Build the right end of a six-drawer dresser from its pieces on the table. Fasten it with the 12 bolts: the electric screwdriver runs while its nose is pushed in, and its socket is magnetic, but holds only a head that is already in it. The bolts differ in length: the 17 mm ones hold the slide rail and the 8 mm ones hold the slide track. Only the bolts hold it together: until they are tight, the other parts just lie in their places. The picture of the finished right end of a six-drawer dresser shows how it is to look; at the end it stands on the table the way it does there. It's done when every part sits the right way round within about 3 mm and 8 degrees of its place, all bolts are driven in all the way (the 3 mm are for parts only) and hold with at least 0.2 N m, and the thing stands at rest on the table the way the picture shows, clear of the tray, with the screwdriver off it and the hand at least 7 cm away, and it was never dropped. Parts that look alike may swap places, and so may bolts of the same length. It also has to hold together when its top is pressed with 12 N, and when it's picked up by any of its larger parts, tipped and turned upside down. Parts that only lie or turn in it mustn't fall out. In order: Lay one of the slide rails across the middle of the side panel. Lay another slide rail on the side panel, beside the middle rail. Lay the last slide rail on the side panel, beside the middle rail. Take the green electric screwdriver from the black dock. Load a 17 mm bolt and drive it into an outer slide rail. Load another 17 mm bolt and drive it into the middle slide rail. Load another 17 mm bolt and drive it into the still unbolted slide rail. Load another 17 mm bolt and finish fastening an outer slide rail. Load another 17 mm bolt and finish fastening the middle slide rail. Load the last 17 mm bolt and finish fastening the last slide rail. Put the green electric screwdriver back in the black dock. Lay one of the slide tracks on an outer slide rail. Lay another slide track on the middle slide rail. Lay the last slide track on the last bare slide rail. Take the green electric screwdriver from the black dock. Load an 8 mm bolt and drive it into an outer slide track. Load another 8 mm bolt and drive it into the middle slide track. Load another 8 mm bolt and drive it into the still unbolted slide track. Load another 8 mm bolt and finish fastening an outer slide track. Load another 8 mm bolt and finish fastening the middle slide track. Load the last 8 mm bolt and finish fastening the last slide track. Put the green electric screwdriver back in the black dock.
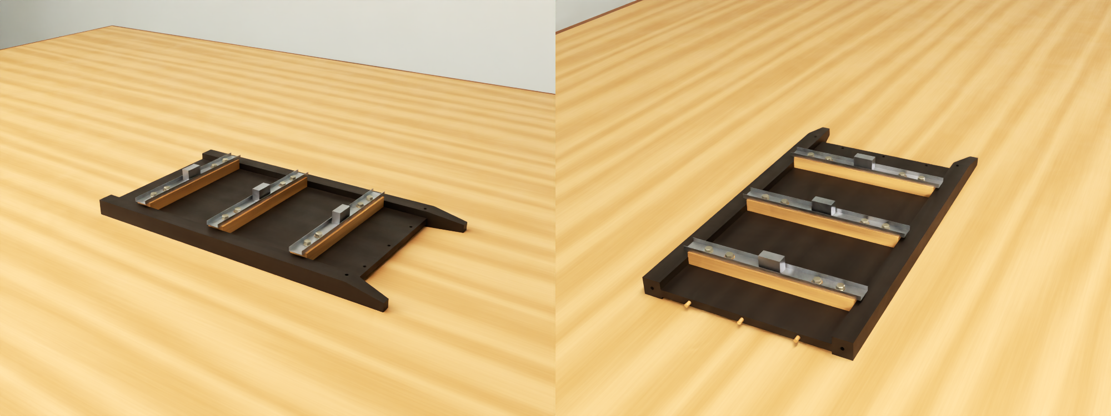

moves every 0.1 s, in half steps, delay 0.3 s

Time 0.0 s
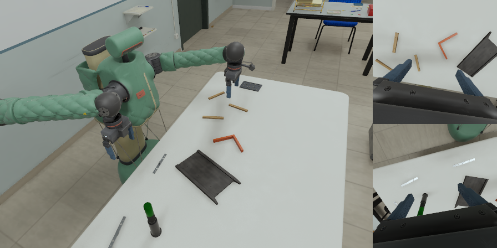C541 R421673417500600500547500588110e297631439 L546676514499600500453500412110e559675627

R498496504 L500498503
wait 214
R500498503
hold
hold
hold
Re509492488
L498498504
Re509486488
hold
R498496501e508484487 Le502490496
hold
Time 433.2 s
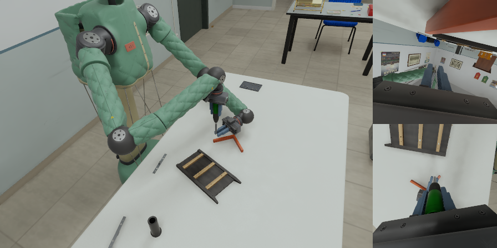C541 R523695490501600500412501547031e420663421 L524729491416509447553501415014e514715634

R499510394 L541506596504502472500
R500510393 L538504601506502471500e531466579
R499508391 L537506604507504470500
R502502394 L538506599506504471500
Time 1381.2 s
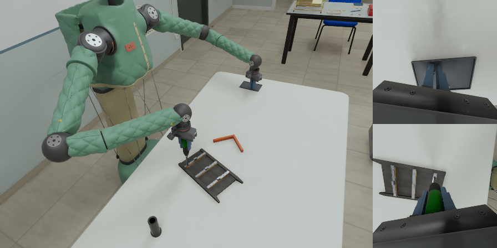C541 R482716454500600501412500547031e364655408 L605752634501600500434500575008e518672724

hold
hold
hold
hold
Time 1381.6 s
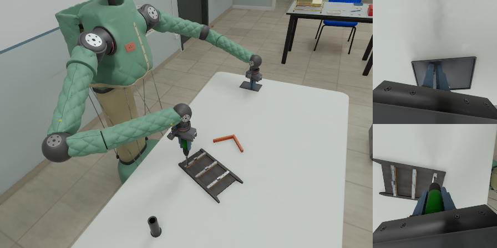C541 R482716454500600501412500547031e364655408 L605752634501600500434500575008e518672724

hold
hold
hold
hold
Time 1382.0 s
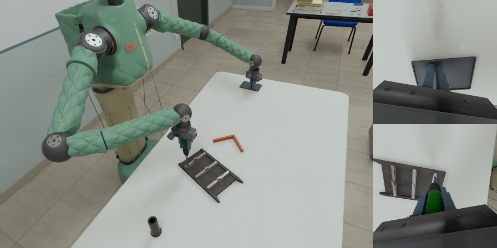C541 R482716454500600501412500547031e364655408 L605752634501600500434500575008e518672724

hold
hold
hold
hold
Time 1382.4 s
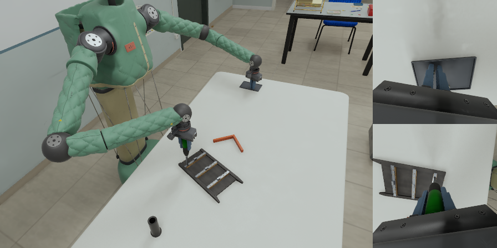C541 R482716454500600501412500547031e364655408 L605752634501600500434500575008e518672724

hold
hold
hold
hold
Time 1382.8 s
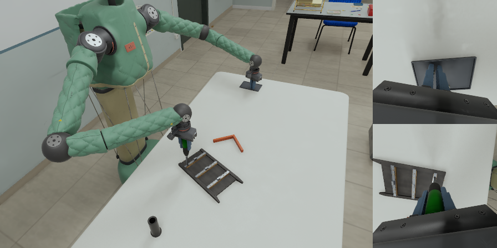C541 R482716454500600501412500547031e364655408 L605752634501600500434500575008e518672724

hold
hold
hold
hold
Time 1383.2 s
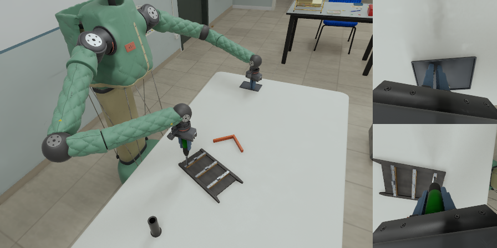C541 R482716454500600501412500547031e364655408 L605752634501600500434500575008e518672724

hold
hold
hold
hold
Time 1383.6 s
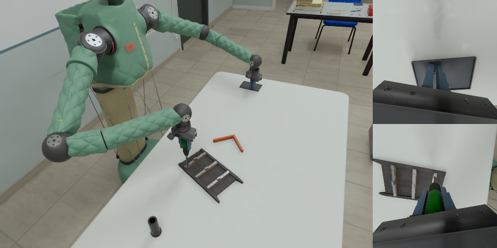C541 R482716454500600501412500547031e364655408 L605752634501600500434500575008e518672724

hold
hold
hold
hold
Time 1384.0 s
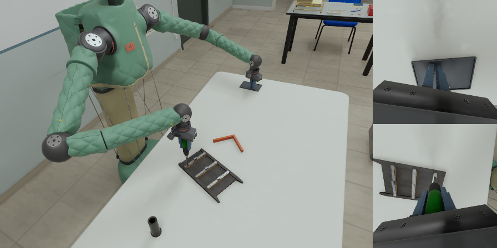C541 R482716454500600501412500547031e364655408 L605752634501600500434500575008e518672724

hold
hold
hold
hold
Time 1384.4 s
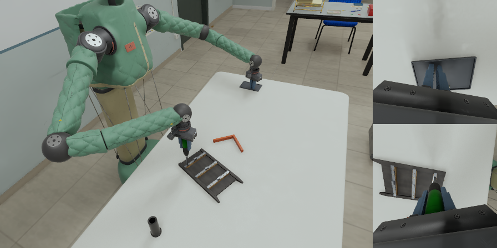C541 R482716454500600501412500547031e364655408 L605752634501600500434500575008e518672724

hold
hold
hold
hold
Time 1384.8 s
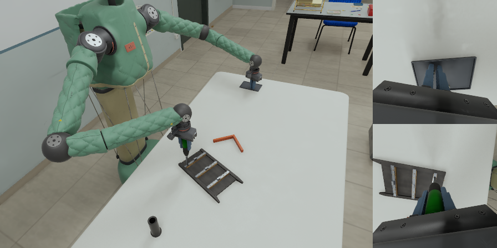C541 R482716454500600501412500547031e364655408 L605752634501600500434500575008e518672724

hold
hold
hold
hold
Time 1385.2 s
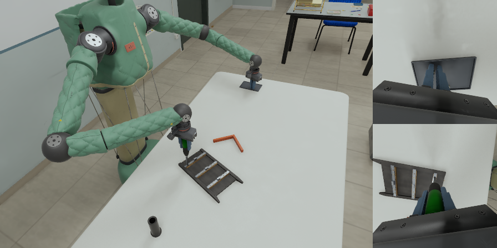C541 R482716454500600501412500547031e364655408 L605752634501600500434500575008e518672724

hold
hold
hold
hold
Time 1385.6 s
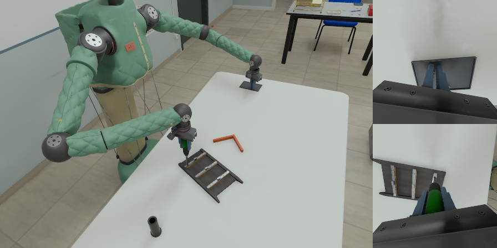C541 R482716454500600501412500547031e364655408 L605752634501600500434500575008e518672724

hold
hold
hold
hold
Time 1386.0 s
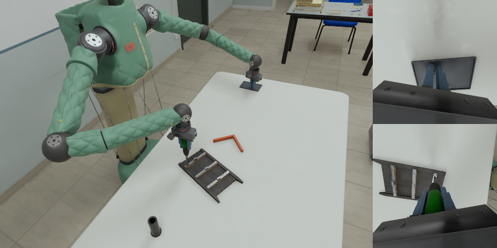C541 R482716454500600501412500547031e364655408 L605752634501600500434500575008e518672724

hold
hold
hold
hold
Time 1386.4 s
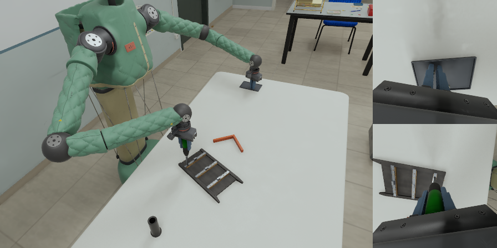C541 R482716454500600501412500547031e364655408 L605752634501600500434500575008e518672724

hold
hold
hold
hold
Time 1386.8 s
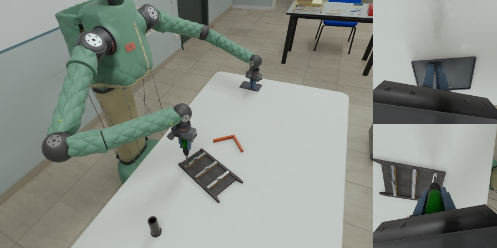C541 R482716454500600501412500547031e364655408 L605752634501600500434500575008e518672724

hold
hold
hold
hold
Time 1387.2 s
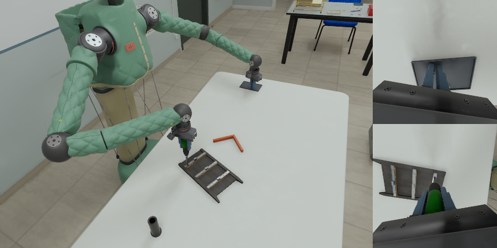C541 R482716454500600501412500547031e364655408 L605752634501600500434500575008e518672724

hold
hold
hold
hold
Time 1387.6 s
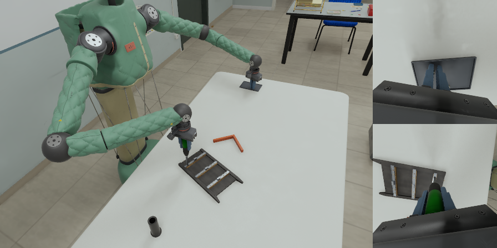C541 R482716454500600501412500547031e364655408 L605752634501600500434500575008e518672724

hold
hold
hold
hold
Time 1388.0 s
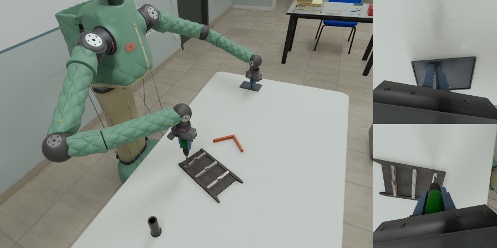C541 R482716454500600501412500547031e364655408 L605752634501600500434500575008e518672724

hold
hold
hold
hold
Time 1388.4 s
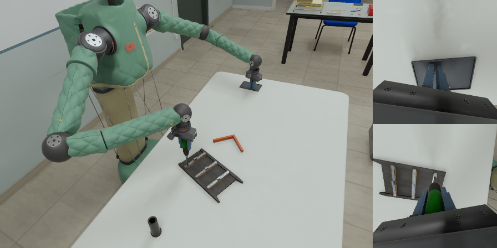C541 R482716454500600501412500547031e364655408 L605752634501600500434500575008e518672724

hold
hold
hold
hold
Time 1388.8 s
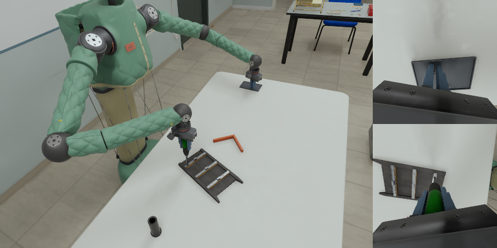C541 R482716454500600501412500547031e364655408 L605752634501600500434500575008e518672724

hold
hold
hold
hold
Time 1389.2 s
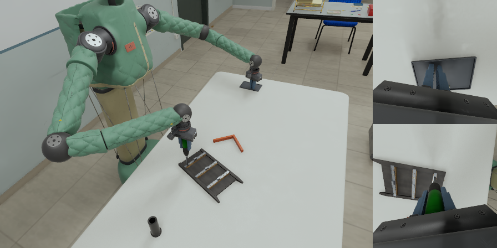C541 R482716454500600501412500547031e364655408 L605752634501600500434500575008e518672724

hold
hold
hold
hold
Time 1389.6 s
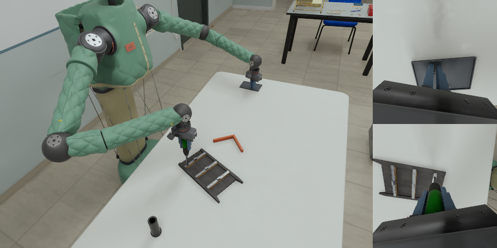C541 R482716454500600501412500547031e364655408 L605752634501600500434500575008e518672724

hold
hold
hold
hold
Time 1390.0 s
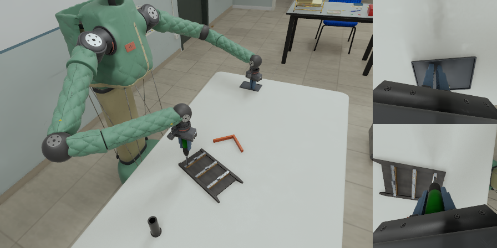C541 R482716454500600501412500547031e364655408 L605752634501600500434500575008e518672724

hold
hold
hold
hold
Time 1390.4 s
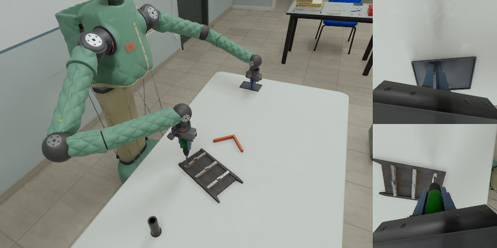C541 R482716454500600501412500547031e364655408 L605752634501600500434500575008e518672724

hold
hold
hold
hold
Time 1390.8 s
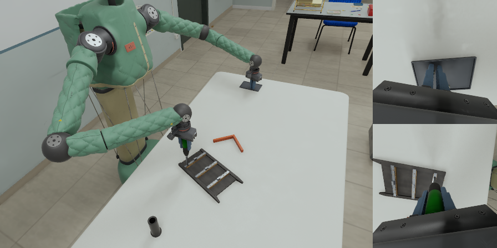C541 R482716454500600501412500547031e364655408 L605752634501600500434500575008e518672724

hold
hold
hold
hold
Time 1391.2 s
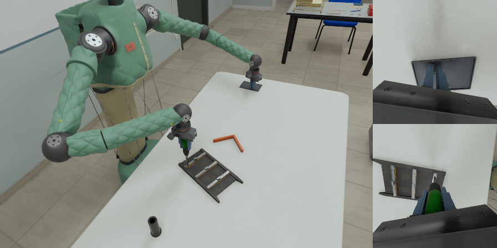C541 R482716454500600501412500547031e364655408 L605752634501600500434500575008e518672724

hold
hold
hold
hold
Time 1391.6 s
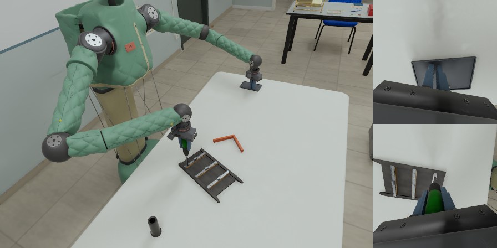C541 R482716454500600501412500547031e364655408 L605752634501600500434500575008e518672724

hold
hold
hold
hold
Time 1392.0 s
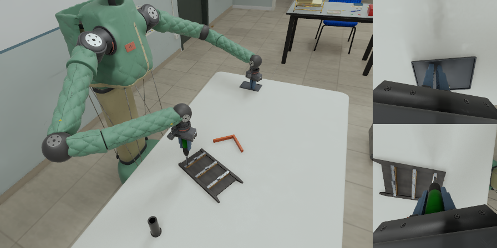C541 R482716454500600501412500547031e364655408 L605752634501600500434500575008e518672724

hold
hold
hold
hold
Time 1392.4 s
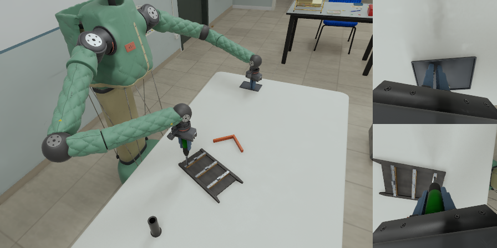C541 R482716454500600501412500547031e364655408 L605752634501600500434500575008e518672724

hold
hold
hold
hold
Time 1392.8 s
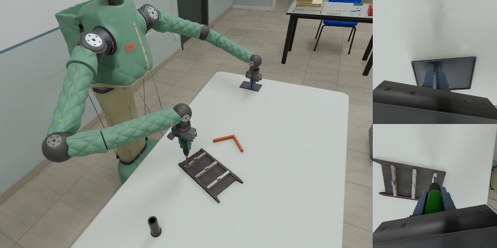C541 R482716454500600501412500547031e364655408 L605752634501600500434500575008e518672724

hold
hold
hold
hold
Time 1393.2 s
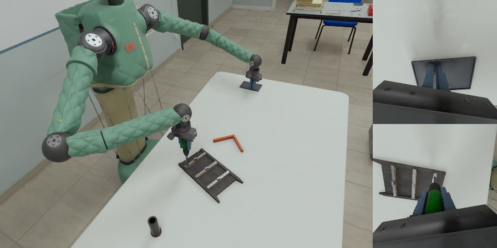C541 R482716454500600501412500547031e364655408 L605752634501600500434500575008e518672724

hold
hold
hold
hold
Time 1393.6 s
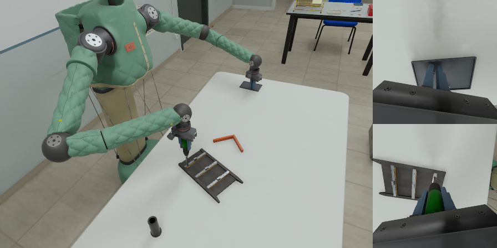C541 R482716454500600501412500547031e364655408 L605752634501600500434500575008e518672724

hold
hold
hold
hold
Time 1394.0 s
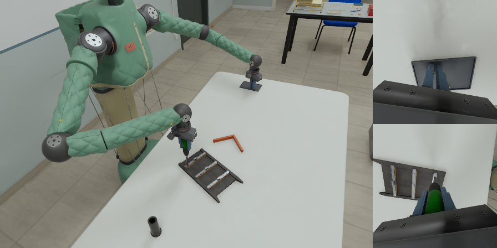C541 R482716454500600501412500547031e364655408 L605752634501600500434500575008e518672724

hold
hold
hold
hold
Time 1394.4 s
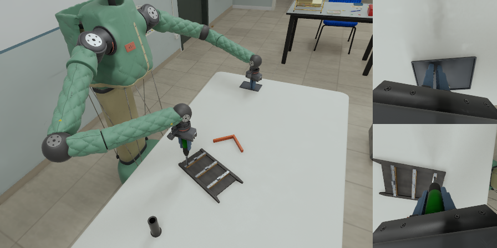C541 R482716454500600501412500547031e364655408 L605752634501600500434500575008e518672724

hold
hold
hold
hold
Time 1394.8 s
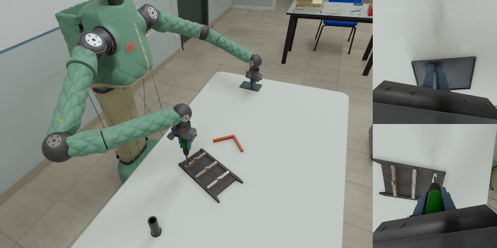C541 R482716454500600501412500547031e364655408 L605752634501600500434500575008e518672724

hold
hold
hold
hold
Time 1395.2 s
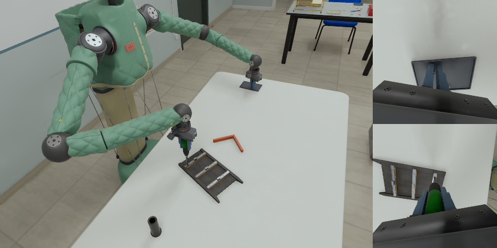C541 R482716454500600501412500547031e364655408 L605752634501600500434500575008e518672724

hold
hold
hold
hold
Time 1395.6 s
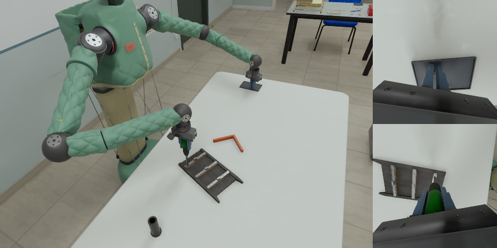C541 R482716454500600501412500547031e364655408 L605752634501600500434500575008e518672724

hold
hold
hold
hold
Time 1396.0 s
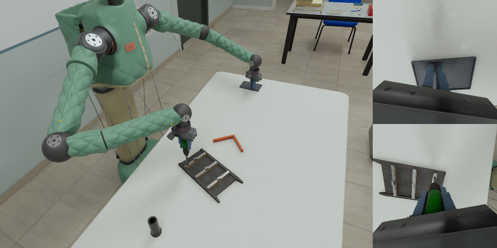C541 R482716454500600501412500547031e364655408 L605752634501600500434500575008e518672724

hold
hold
hold
hold
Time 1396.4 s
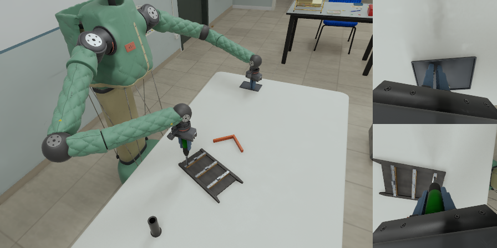C541 R482716454500600501412500547031e364655408 L605752634501600500434500575008e518672724

hold
hold
hold
hold
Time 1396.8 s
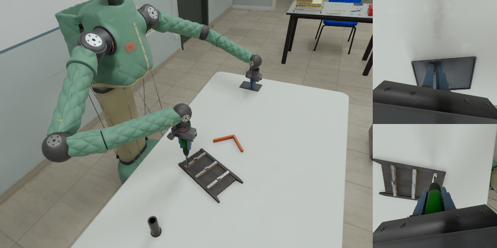C541 R482716454500600501412500547031e364655408 L605752634501600500434500575008e518672724

L497496500500500500492
hold
hold
hold
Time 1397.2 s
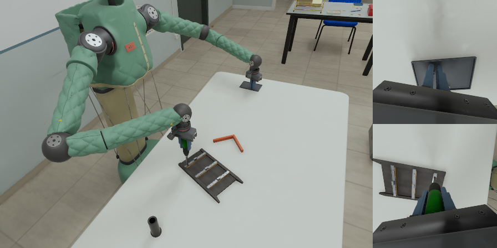C541 R482716454500600501412500547031e364655408 L604752634501600500434500575008e518672724

L499494498
R497500500 L497484500
R497492500 L497470500
R492494496504500495500 L494454499498498501500
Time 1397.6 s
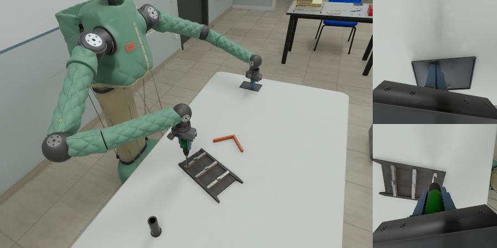C541 R482716454500600501412500547031e364655408 L604752634500600500434500576001e518672724

R486498491507500490500 L488448494498494501500
R478498484513500483500 L465454479498484507500
R473500480515500479500 L438466464494472512500
R469504478516500478500 L417482452491460519500
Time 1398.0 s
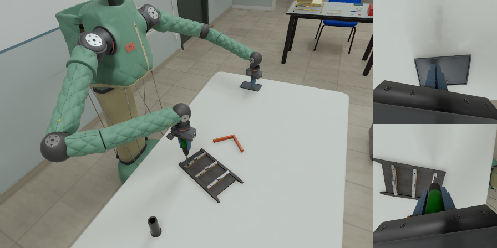C541 R482715453502600503412501547031e363655408 L604745633500600499434501575002e518670725

R470506480516500481500 L408490446491454522500
R473506480513502483500 L404494444493452525500
R475506483512502486500 L401496444495452526500
R480506487507500492500 L403496442497452527500
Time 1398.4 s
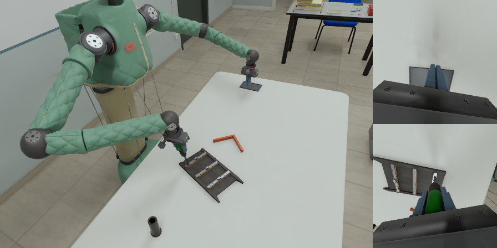C541 R477716450519597515412510547031e347649407 L591739626492599494419497558002e517669727

R487500492503500498500 L406498443499452528500
R494486495498500501500 L412498438501452529500
R498470497 L419496431503452530500
R504448505 L426494423504452532500
